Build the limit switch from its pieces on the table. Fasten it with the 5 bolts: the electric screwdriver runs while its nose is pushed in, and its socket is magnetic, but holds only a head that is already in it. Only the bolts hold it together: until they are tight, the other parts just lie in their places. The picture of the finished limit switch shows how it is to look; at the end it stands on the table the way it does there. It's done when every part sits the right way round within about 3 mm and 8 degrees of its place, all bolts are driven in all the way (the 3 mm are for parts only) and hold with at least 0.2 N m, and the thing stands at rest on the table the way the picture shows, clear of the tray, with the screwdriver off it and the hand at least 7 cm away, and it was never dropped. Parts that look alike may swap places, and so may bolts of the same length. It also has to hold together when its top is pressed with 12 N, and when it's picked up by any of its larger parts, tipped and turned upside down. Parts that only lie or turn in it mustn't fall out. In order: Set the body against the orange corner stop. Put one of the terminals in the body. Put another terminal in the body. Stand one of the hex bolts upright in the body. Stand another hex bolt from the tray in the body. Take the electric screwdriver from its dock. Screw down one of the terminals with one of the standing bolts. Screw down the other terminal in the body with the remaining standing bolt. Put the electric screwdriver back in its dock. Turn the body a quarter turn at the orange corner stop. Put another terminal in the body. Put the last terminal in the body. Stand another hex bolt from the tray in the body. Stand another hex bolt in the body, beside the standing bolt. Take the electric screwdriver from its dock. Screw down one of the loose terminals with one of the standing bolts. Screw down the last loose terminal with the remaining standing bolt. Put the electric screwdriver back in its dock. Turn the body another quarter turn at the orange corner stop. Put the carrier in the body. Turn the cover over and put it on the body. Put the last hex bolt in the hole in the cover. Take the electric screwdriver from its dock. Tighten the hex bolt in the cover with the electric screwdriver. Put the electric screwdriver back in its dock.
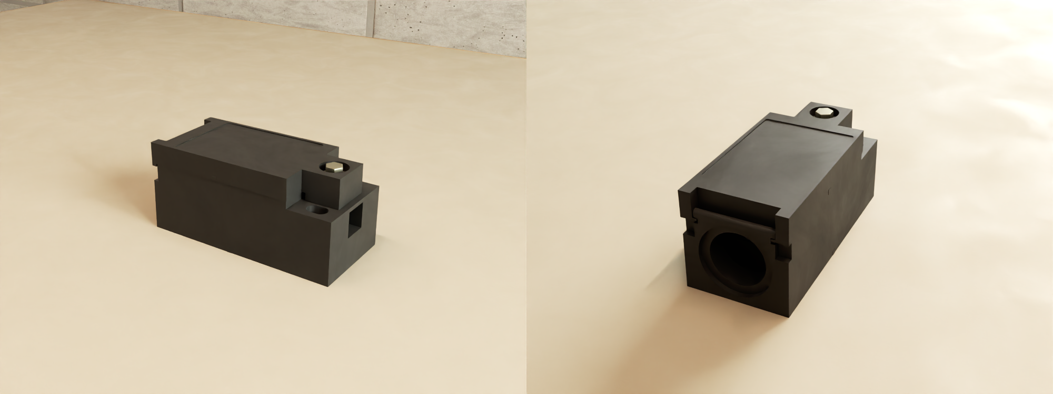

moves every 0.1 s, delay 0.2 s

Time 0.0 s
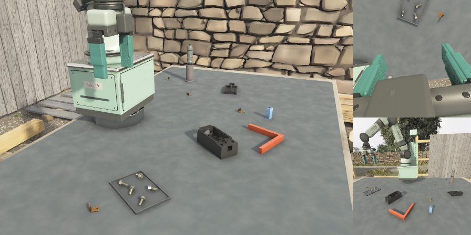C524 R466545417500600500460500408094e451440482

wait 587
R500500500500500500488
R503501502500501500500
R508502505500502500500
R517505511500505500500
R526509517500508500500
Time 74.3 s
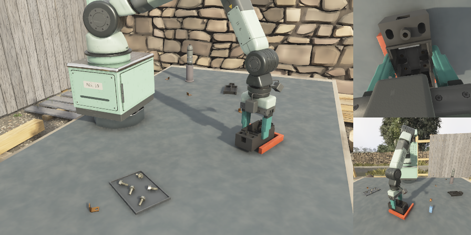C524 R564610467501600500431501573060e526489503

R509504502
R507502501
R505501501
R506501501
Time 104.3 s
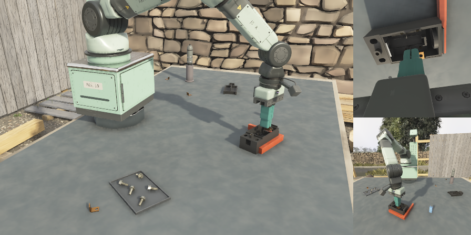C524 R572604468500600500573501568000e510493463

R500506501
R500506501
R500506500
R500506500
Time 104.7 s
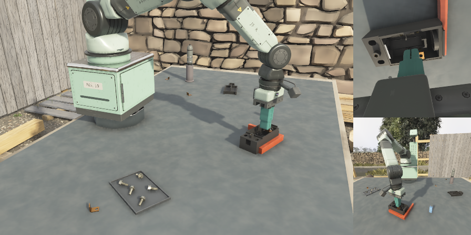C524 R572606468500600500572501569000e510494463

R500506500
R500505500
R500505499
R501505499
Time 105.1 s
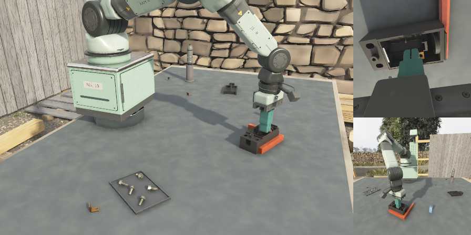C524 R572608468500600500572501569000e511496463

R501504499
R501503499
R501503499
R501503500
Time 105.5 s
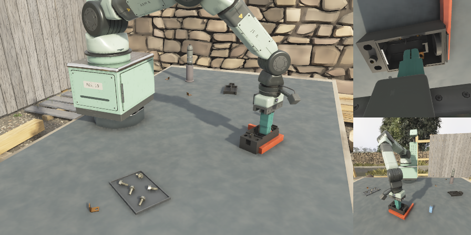C524 R572610468499600500572501569000e511497463

R500503499
R500502499
hold
hold
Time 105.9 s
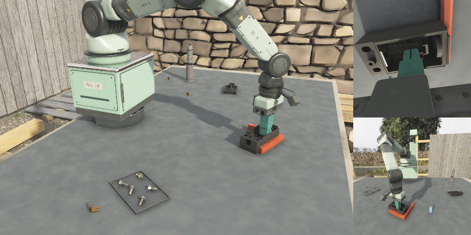C524 R572611468499600500572501569000e512498463

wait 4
R501501500500500499514
R501501500500500499509
hold
hold
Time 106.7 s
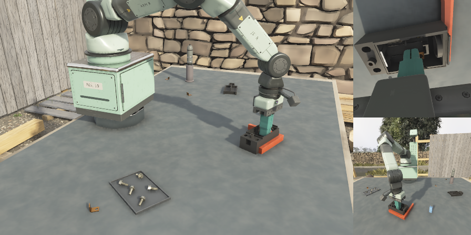C524 R572611468500600500572500569000e512498463

hold
hold
hold
hold
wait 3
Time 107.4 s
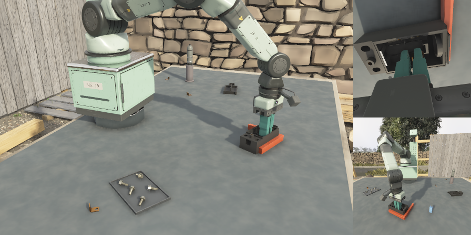C524 R573611467500600500572500569009e512498463

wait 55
R499498500
R499493500
R499487501
R498482505
R494481512
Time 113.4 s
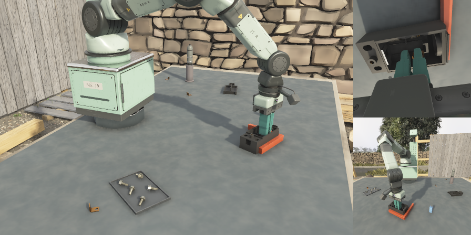C524 R572610468500600500572500569009e511497463

R488483523500501501500
R484487533500501501505
R481489540500502500500
R479491544e499477519
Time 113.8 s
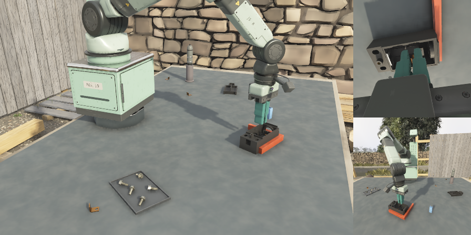C524 R568602475500600500573500568009e509489465

R478493546500502500500
R478494546
R478495545500502501500
R478496545501502501500
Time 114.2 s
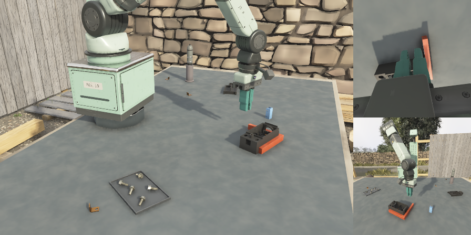C524 R560598494500600499575500566014e510479474

R478497545501502500500
R478498545500502500500
R478498546500502500500
R478499545500502500500
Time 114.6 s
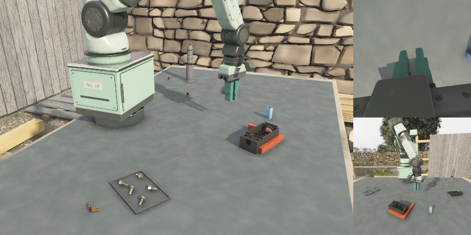C524 R550597514500600500577500564014e511472487

R477499545500502500500
R477499547500502501500
R478500546500502501500
R477501547501502500500
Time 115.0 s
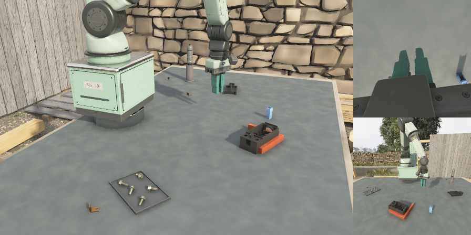C524 R541596533500600499579500562014e513467504

R478502545501502500500
R478502545500502500500
R477503545500502500500
R477503546500502500500
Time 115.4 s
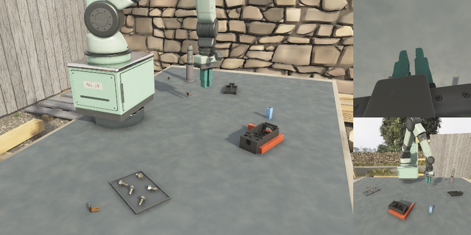C524 R531597553500600500581500559014e512465521

R478504544500502500500
R479506544500502500500
R479508544
R482510539500501500500
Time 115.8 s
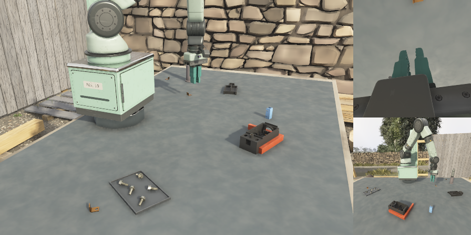C524 R521598573500600499582500557014e510466538

R485514532501502500500
R490515522
R495514510
R498512503
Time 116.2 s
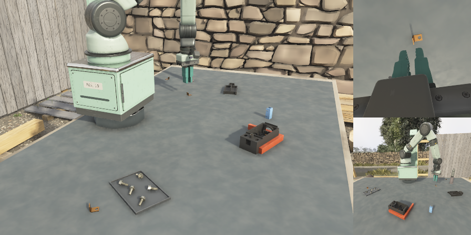C524 R514604588500600500584500555014e507470553

R501506500500500500500
hold
hold
hold
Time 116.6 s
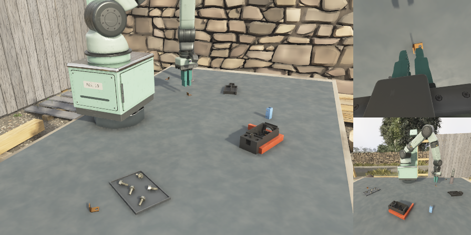C524 R514607590500600500584500554014e507474558

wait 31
R500502500
R500507500
R500513500501500500500
R500518500502500499500
R501517500
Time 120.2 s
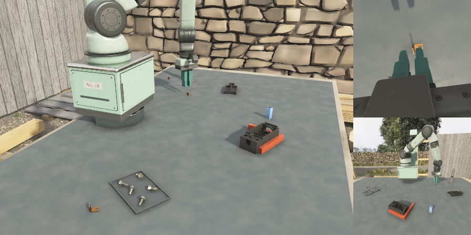C524 R514609590500600500584500555014e507475559

R500513501
R500507500
R500504500
R500501500
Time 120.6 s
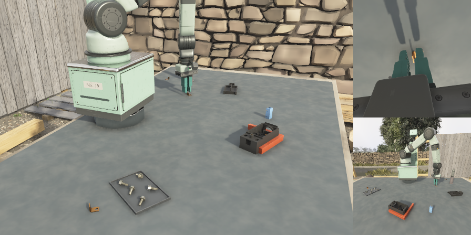C524 R514615590501600502584498555014e507480564

hold
hold
R500500500500500499486
hold
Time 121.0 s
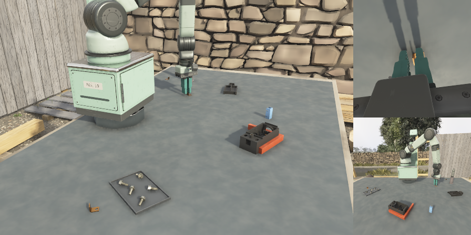C524 R514616590501600502584498554014e507480565

R500500500500500500500
hold
hold
hold
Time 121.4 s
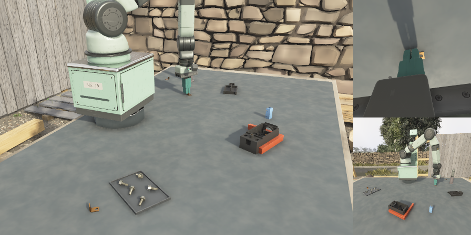C524 R514616590502600502584498554001e506480566

hold
hold
hold
hold
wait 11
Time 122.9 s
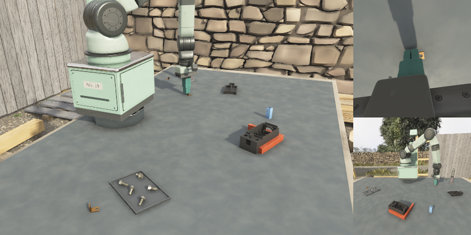C524 R514616590502600502584498554000e506480566

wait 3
R500495500
R500489499
R503484492
R507482483500499500500
R513483472
R517485461500498500500
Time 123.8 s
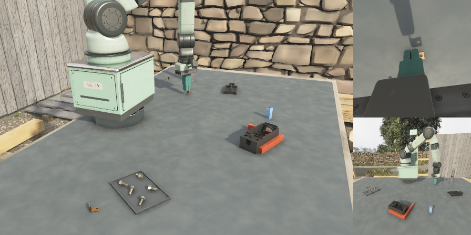C524 R514612589502600502584498555000e506477562

R519487454499498501500
R520488453499498501500
R521490451499498500500
R520491450500498500500
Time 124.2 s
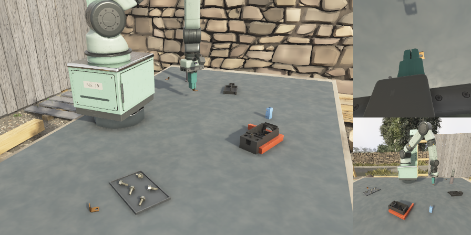C524 R521606573501600502582498557000e510470547

R521492449500498500500
R520492452499498500500
R520493451499498500500
R520494451500498500500
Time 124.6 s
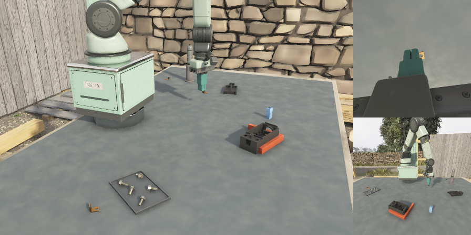C524 R530601552501600501581498559000e513467526

R520495451500498500500
R521495450499498500500
R522495449499498500500
R522496450500498500500
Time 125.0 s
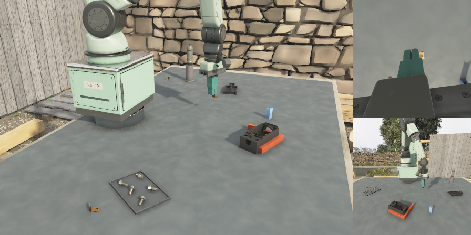C524 R538599531501600501579499562000e513467505

R521497451500498500500
R521498451499498500500
R521499451499498500500
R521499451500498500500
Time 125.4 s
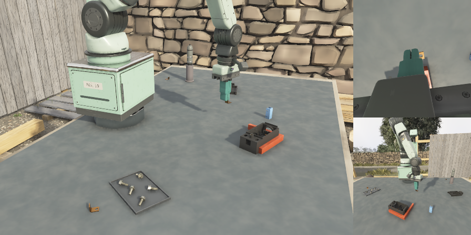C524 R546597512501600500577499564000e509470485

R520499451500498500500
R521500450499498500500
R521502450499498500500
R521504453499498500500
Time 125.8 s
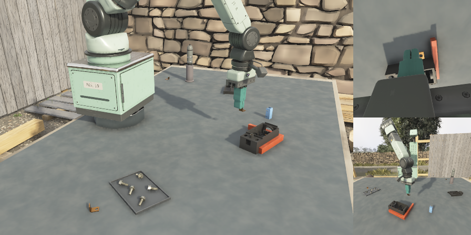C524 R556596488500600500575500566000e505476471

R519508458499498500500
R514512469
R508514482
R503514492
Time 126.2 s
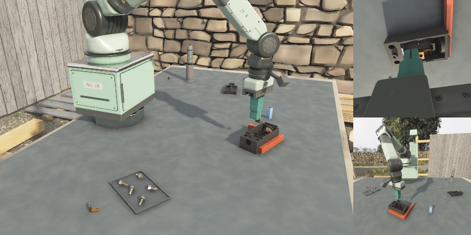C524 R564598468500600499573501569000e504485461

R501510498
hold
hold
hold
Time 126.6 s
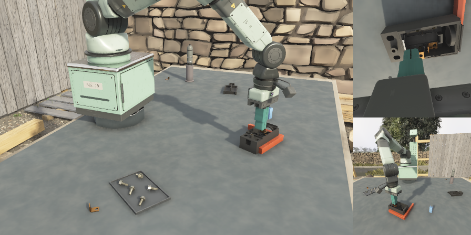C524 R567603463500600499572501569000e505491459

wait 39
R500501500
R500503500501500500500
R500505500502500499500
R500506500
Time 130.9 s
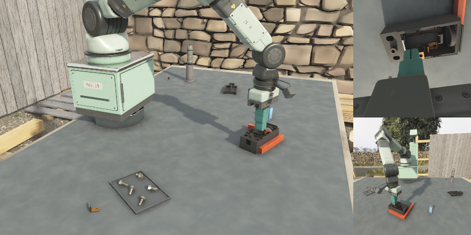C524 R567604463500600499572501569000e506491459

R499506500
R500505500
R500505500
R500505500
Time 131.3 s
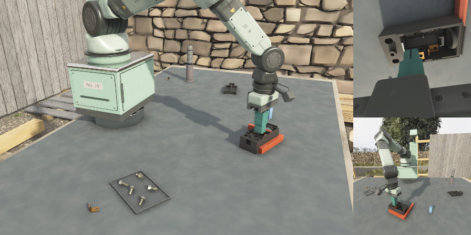C524 R566606463501600500572499569000e506493458

R500506500
R500506500
R501505500
R502504499
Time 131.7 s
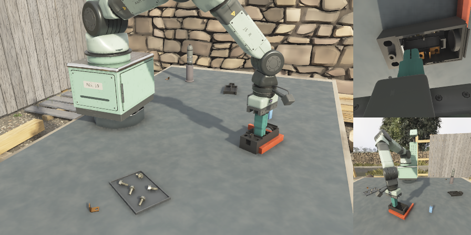C524 R566609463501600500572499569000e506494458

R502503499
R501503500
R501503500
R501502500
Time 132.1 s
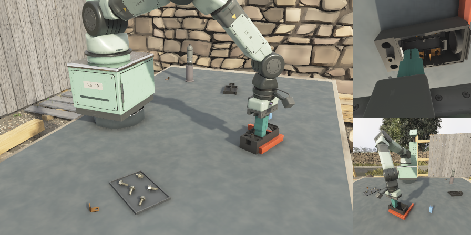C524 R567611463501600500572499569000e507496458

R501502500
R500502500
hold
hold
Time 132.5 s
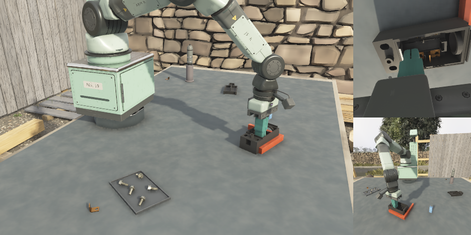C524 R567611463501600501572499569000e507497458

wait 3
R500501499500500500514
R500501500500500500509
hold
hold
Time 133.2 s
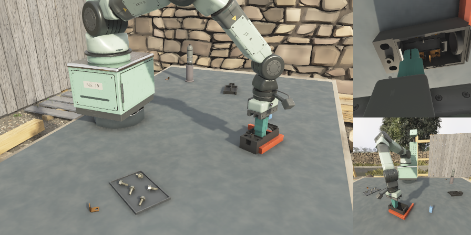C524 R567611463501600501572499569006e507497458

hold
R500500500
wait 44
R500497500
R501491501
R500484501500502501500
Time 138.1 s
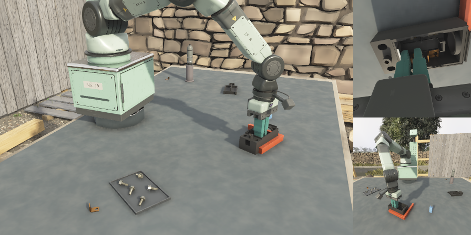C524 R567612463501600500572499569009e507497458

R497481500501504501500
R491481496502510503500
R482485490504519505500
R476488486505526507513
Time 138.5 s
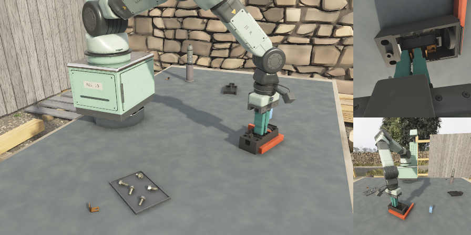C524 R567606463500600501574499567009e506493459

R473491484505529509500
R472493483505530511500
R472496483504529511500
R471497483503529512500
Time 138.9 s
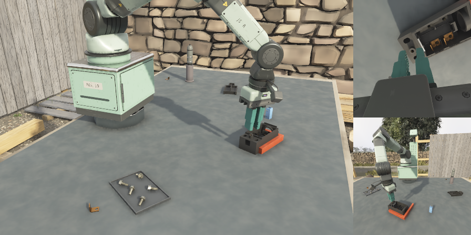C524 R557600458492599509593504537021e500489455

R471497483502529513500
R472497483501529513500
R471498483500528514500
R470498482500528515500
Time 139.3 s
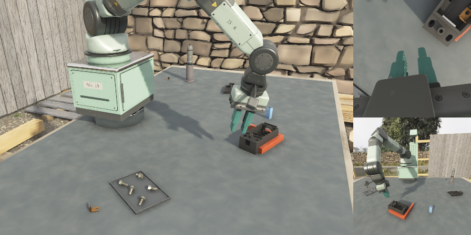C524 R544599450481596520598520494022e496488451

R471499483499528516500
R471500484498528517500
R471500485497527517500e496509493
R470500483497526518500
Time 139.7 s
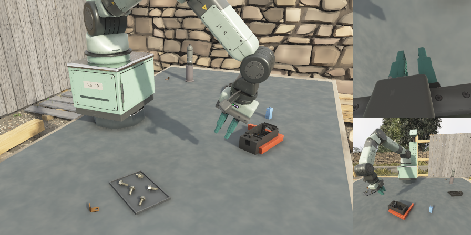C524 R532598443471591530580540455022e493489449

R472500483496525519500
R472501483495525519500
R471502483494524520500
R471502483494523521500
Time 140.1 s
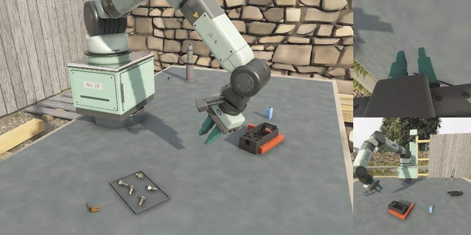C524 R519598436461584539543554428022e492493446

R472503483494523521500
R471503483493522522500
R471503483492521523500
R471505483491520523500
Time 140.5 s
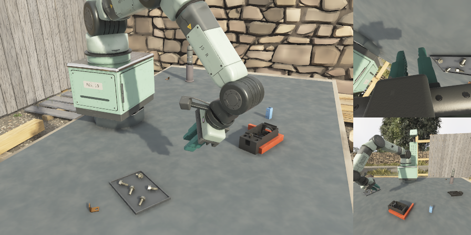C524 R507598429453574548497553415022e492500444

R471506484491519523500
R471507484490518524500
R471509483490518525500
R474510487491515521500
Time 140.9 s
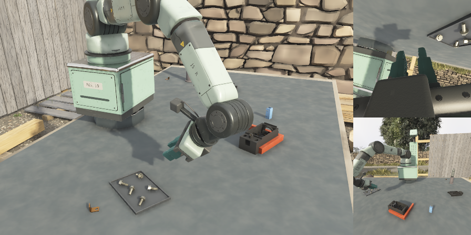C524 R494600422445563555456534417022e492510441

R476512491492511518500
R482512497495506512500
R489512503498503505500
R494508504
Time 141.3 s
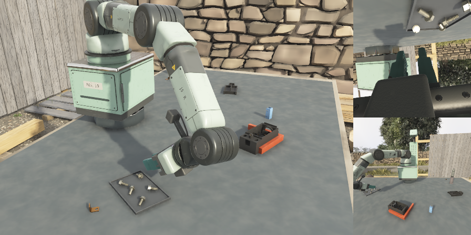C524 R483604416439552561431505427022e491524439

R498504503
hold
hold
R500500500
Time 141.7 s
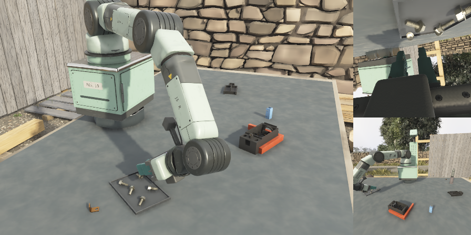C524 R480608417439550561429500429022e490526438

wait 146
R499501500
R497505503500501500500
R494509505500502500500
R492513507500502500500
R491514508500502500500
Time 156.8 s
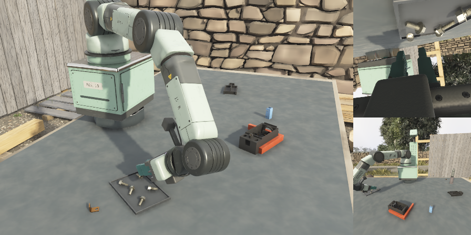C524 R479609418439550562429500430022e490526438

R493511507
R495507504500501500500
R497504502
hold
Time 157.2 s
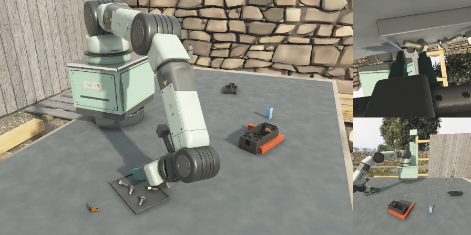C524 R476614421441550563427500431022e489528438

R499501501500500500487
hold
hold
hold
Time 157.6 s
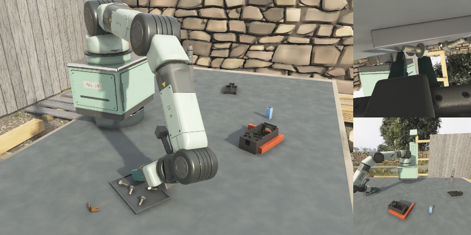C524 R475615422441550564427500432022e488528437

hold
hold
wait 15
R500497500
R500491500
